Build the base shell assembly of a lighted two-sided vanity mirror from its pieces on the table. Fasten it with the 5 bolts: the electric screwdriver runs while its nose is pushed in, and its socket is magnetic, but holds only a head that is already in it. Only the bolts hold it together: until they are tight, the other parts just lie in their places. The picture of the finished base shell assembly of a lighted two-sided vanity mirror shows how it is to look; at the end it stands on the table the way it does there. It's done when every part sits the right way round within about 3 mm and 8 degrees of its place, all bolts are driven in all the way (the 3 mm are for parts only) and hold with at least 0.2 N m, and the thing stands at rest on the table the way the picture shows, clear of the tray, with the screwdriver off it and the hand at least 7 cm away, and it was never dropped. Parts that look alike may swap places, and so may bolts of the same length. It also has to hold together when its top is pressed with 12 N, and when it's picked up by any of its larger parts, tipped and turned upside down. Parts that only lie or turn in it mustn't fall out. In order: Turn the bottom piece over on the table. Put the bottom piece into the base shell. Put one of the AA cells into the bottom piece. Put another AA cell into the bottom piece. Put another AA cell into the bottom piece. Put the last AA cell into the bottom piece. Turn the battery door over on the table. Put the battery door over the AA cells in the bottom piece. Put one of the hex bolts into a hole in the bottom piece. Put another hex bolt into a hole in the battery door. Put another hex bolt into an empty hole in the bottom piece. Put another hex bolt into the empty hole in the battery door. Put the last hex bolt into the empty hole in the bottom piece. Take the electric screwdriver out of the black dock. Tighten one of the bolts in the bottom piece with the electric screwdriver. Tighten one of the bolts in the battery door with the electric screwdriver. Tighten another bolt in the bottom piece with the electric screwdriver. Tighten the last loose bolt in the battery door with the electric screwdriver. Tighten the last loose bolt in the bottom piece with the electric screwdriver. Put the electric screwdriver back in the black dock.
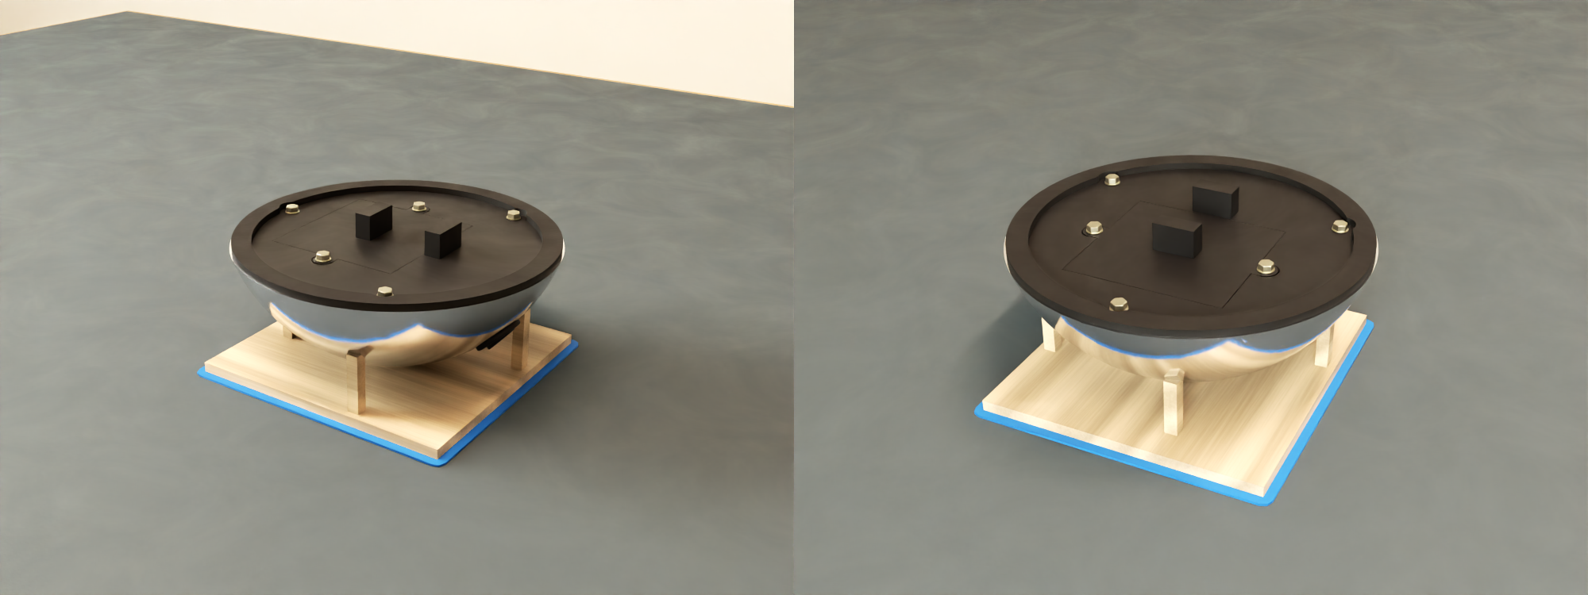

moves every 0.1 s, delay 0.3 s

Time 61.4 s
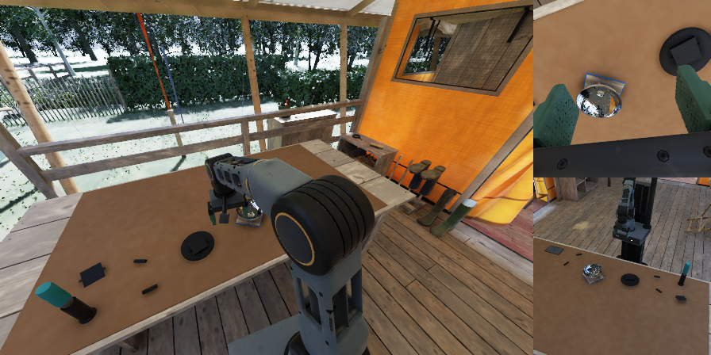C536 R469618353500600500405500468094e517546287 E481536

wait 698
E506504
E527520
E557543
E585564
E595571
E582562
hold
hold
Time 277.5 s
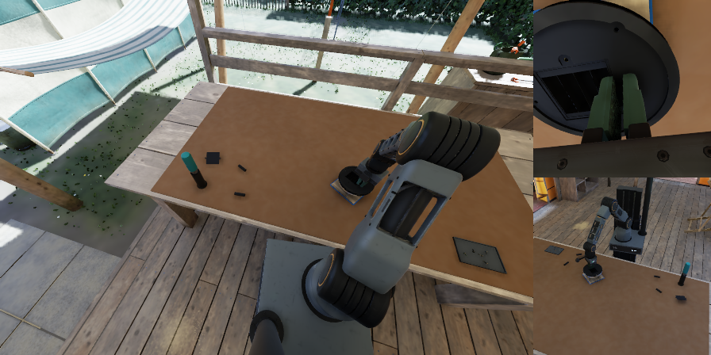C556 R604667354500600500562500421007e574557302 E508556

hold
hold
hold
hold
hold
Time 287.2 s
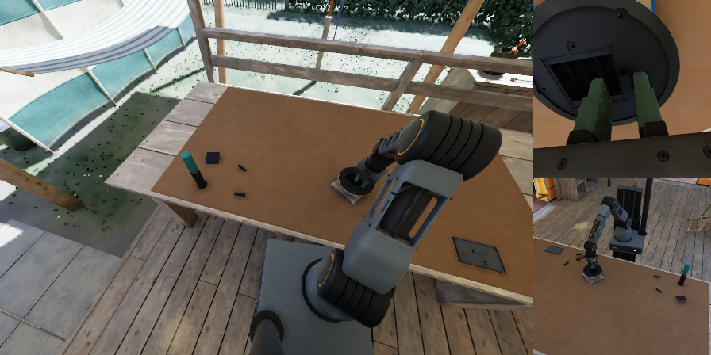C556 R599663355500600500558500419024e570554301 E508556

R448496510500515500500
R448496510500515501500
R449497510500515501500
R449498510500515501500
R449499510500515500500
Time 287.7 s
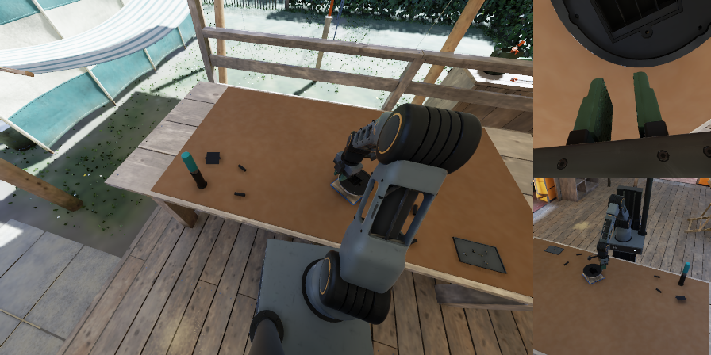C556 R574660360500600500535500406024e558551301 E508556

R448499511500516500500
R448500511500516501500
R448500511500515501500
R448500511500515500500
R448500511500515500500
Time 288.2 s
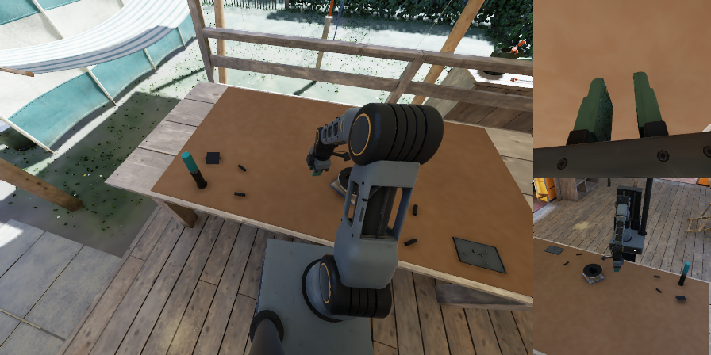C556 R547659365500600500508500400024e546551303 E508556

R448501511500515501500
R449501511500515501500
R449503511500516501500
R449505511500516500524
R449508511501515500500
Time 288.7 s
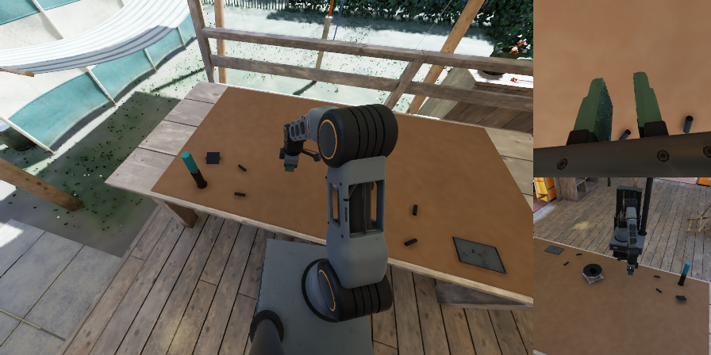C556 R520659370500600499481499402024e534555307 E508556

R450510511501515500500
R451513511500515501500
R453515510500515501500
R456516510500514501500
R461515508500512500500
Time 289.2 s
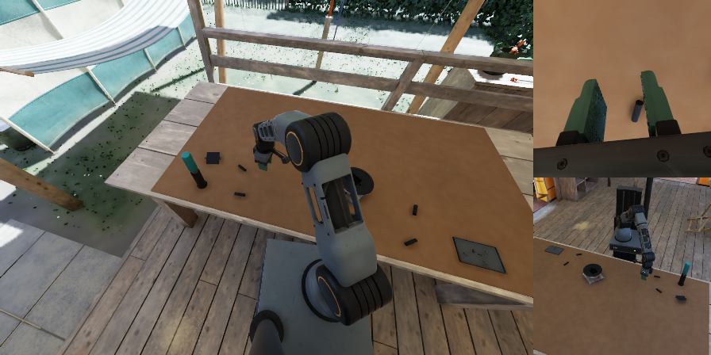C556 R494664376501600499454500411045e521566312 E508556

R468513507500510500500
R476509505501508501500
R484506503501506501500
R490504502
R496502501500501500500
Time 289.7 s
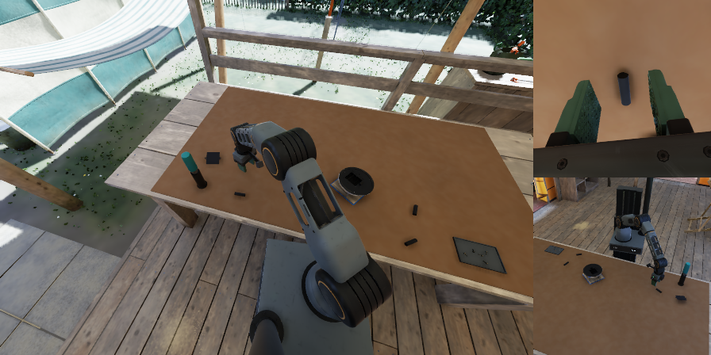C556 R475671380501600499437500422048e511578316 E508556

R499500501
hold
hold
hold
hold
hold
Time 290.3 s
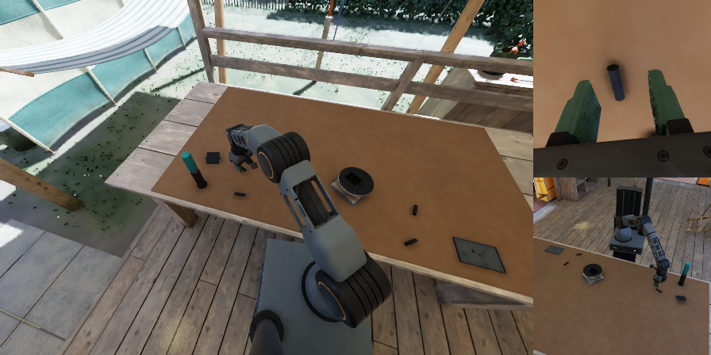C556 R472672380500600500435500424048e510581317 E508556

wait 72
R500500500500500500477
R498504504
R496510509500501500500
R494516513
R493519515500502500500
R495519512
R498516506
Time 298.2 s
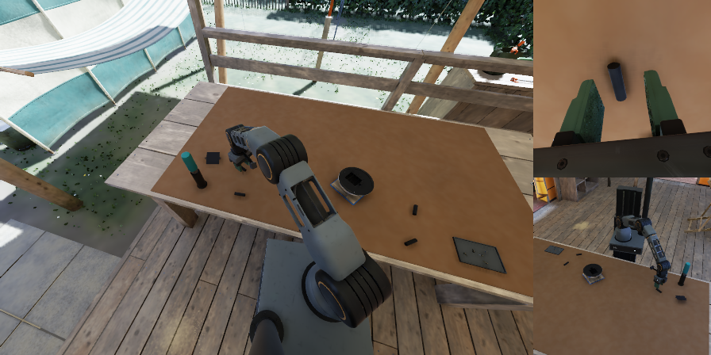C556 R471676383500600499434500425032e509586319 E508556

R499511502
R499506501
R500504500
R500502500
hold
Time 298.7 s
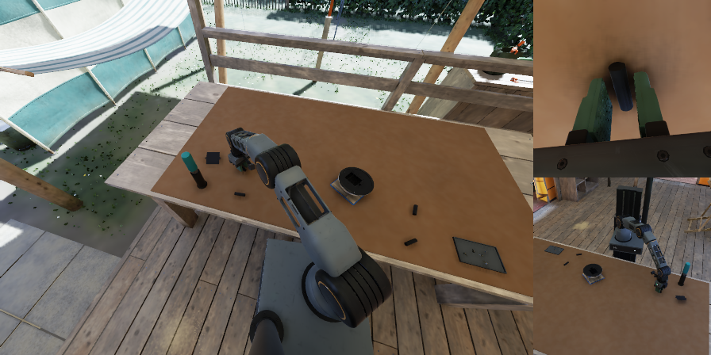C556 R469683387501600499433500426025e507595321 E508556

R500501500
R500500500500500501475
hold
R500500500500500500500
hold
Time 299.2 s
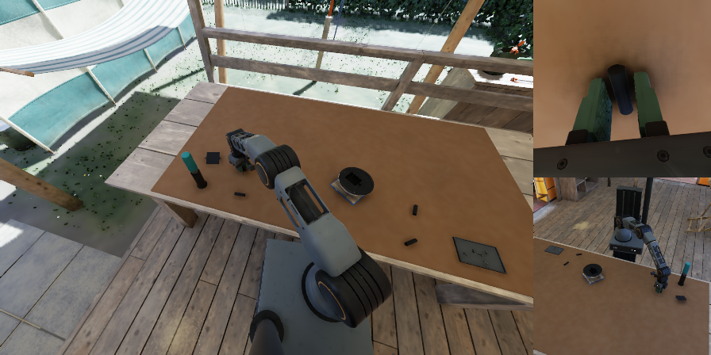C556 R469684387500600499433500426025e507596321 E508556

hold
hold
hold
hold
hold
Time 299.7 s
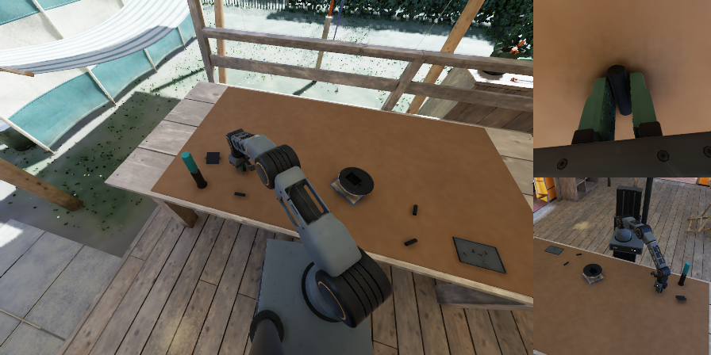C556 R469684387500600499433500426014e507596321 E508556

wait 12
R501496500
R502488500
R507478499500503500500
R516471497500508500500
R528468495500513500500
R539468493500517500500
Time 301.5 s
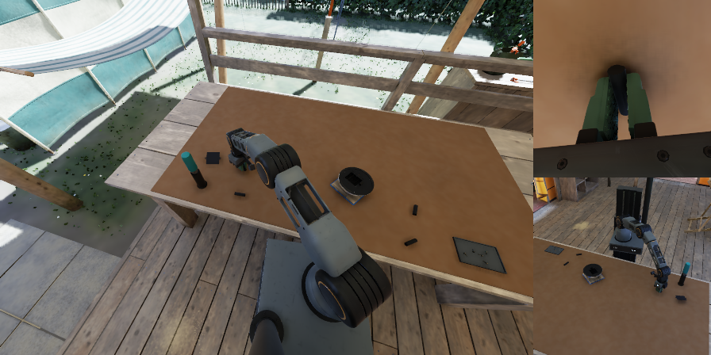C556 R470680387500600499433500426013e508592321 E508556

R545471493500519500500
R547473492499521500500
R549476491499521499500
R551479491499521499500
R551485491500521499500
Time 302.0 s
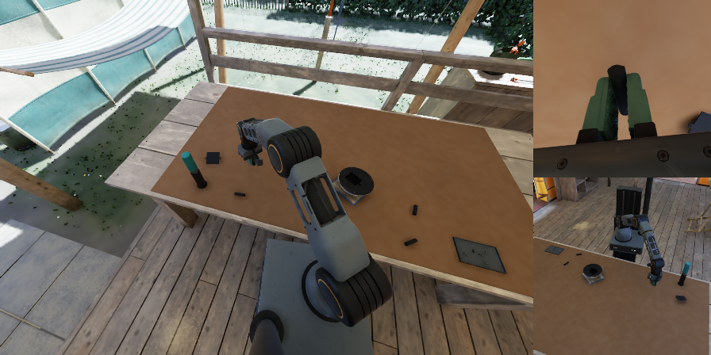C556 R487665384499600500415500447013e519571316 E508556

R553490492500522500500
R554495491500522500500
R555497491500521500500
R555499491500520499500
R554500491499520499500
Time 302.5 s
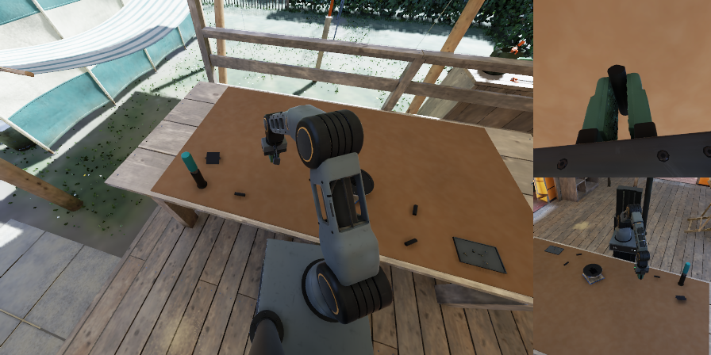C556 R514656379500600500401500483013e533559310 E508556

R554501490499520500500
R554500490500521500500
R554500490500521499500
R554501491500520499500
R553502491500520500500
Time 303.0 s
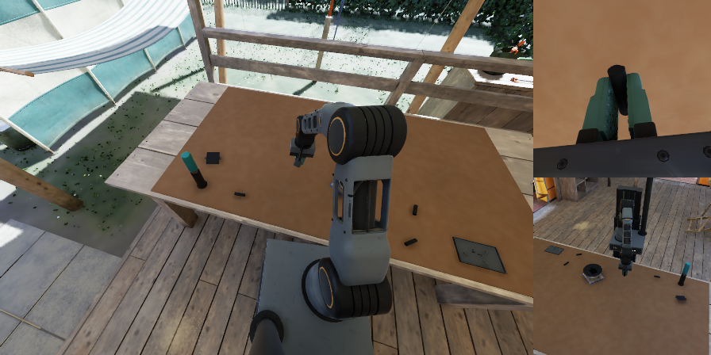C556 R542656374499600499402499520013e546554307 E508556

R553504490500520500500
R553505490500520499500
R552506491500520499500
R549506492500519500500
R543506492500517500500
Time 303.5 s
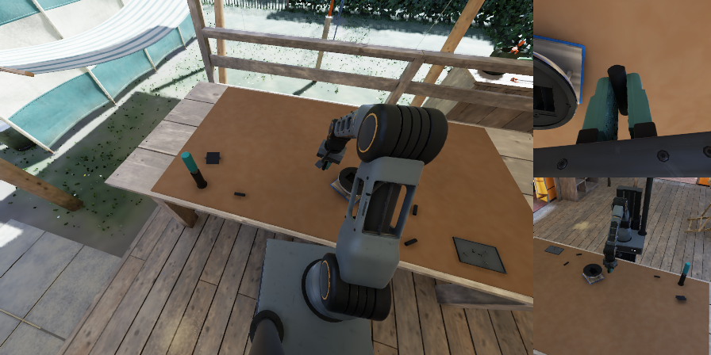C556 R570657369499600500416500554013e558554305 E508556

R535507493500513499500
R524507496500509499500
R514508498500505500500
R506508500500502500500
R502506500
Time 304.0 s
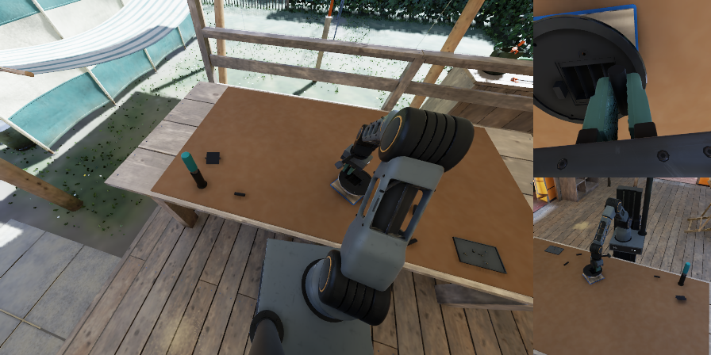C556 R592661365500600500435500576013e567557305 E508556

hold
hold
hold
hold
hold
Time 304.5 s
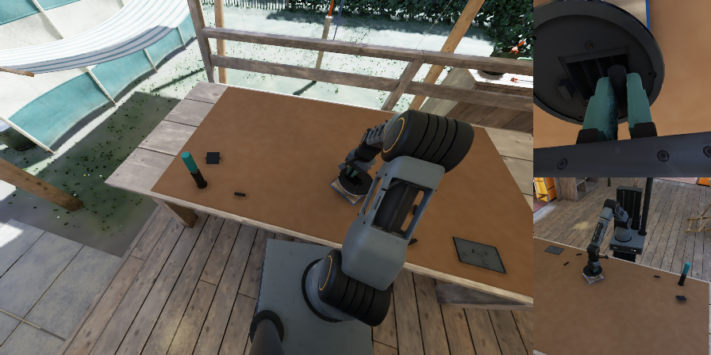C556 R595664365500600500438500578013e569558306 E508556

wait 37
R500502501501500498500
R500504502503500497500
R501506501504500496500
R501506501504501496500
R501506501503501496500
R501505500
R500505499
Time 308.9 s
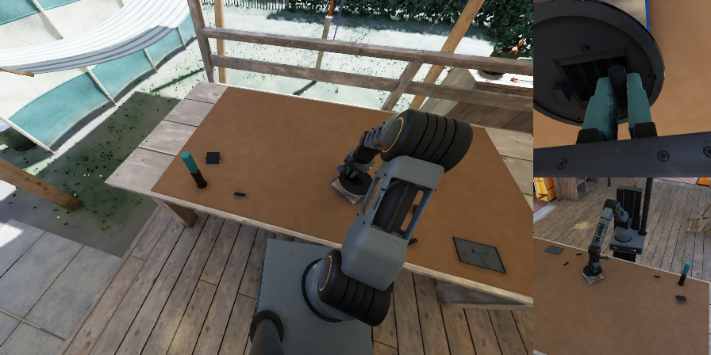C556 R595666366505600505438500579013e568558307 E508556

R500504499
R499503500499500501500
R499502500498500503500
R500501500497500504500
R500501499496500505500
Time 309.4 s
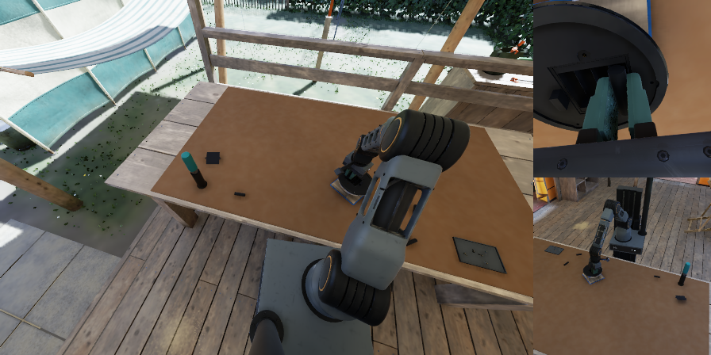C556 R595668366507600505438500579013e568559307 E508556

R500501500497500504500
hold
hold
hold
hold
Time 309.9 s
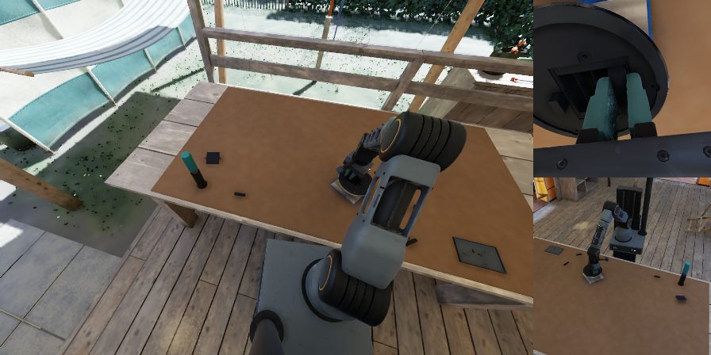C556 R595669365500600500438500579013e570561309 E508556

hold
hold
R500500500500500500515
R500500500500500500506
hold
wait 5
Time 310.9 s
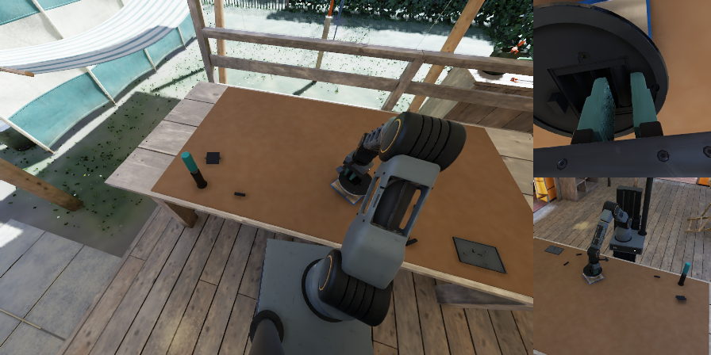C556 R595669366500600500438500579019e570561309 E508556

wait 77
R500498500
R499492500
R496485499500498500500
R484483497500492500500
R471485495500484500500
R459489493499477500500
R451493492499473500500
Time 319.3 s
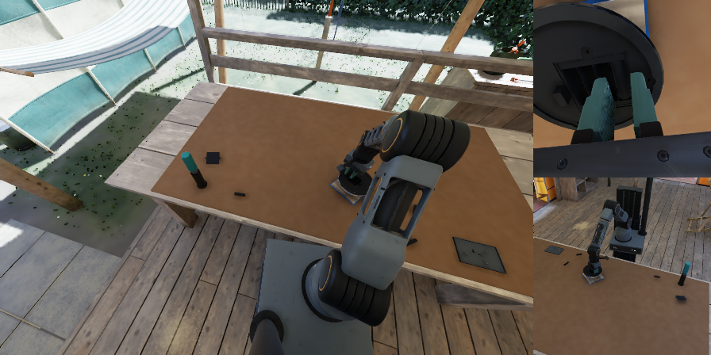C556 R592664365500600501435500576019e567558306 E508556

R448496491500472500500
R448497491500472500500
R447497491499471501500
R447498492499471501500
R447499492500471501500
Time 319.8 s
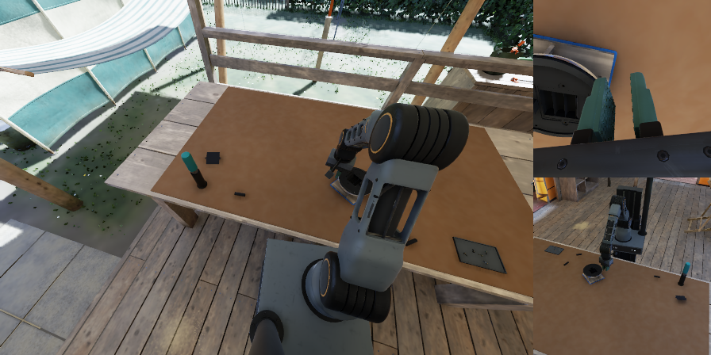C556 R568660361501600501408500539019e555551301 E508556

R447499491500471500500
R447499491500471500500
R447500490500472500500
R447500491500472501500
R447500491499472501500
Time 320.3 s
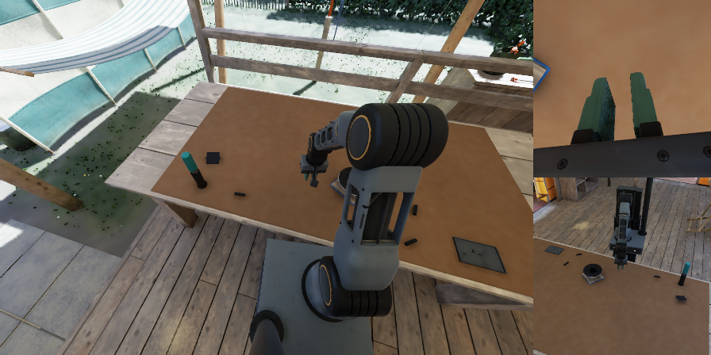C556 R540659356501600500401501487019e544548298 E508556

R448501492499471501500
R448504491500471500529
R448507491500471500500
R448510492500471501500
R449513492500471501500
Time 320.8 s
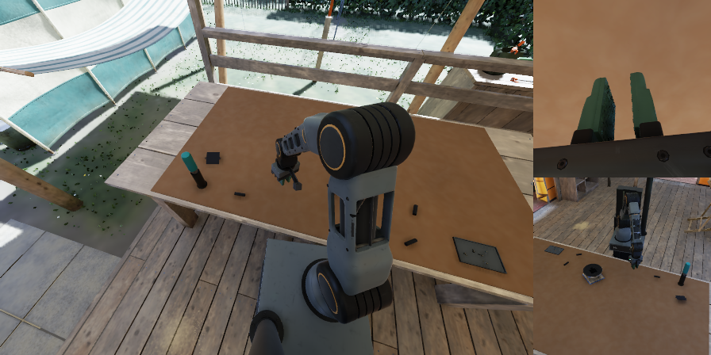C556 R513660351500600500420500439019e532548296 E508556

R451515493500472501500
R455516493500474500500
R460515494500477500500
R467513495500482501500
R474511496500485501500
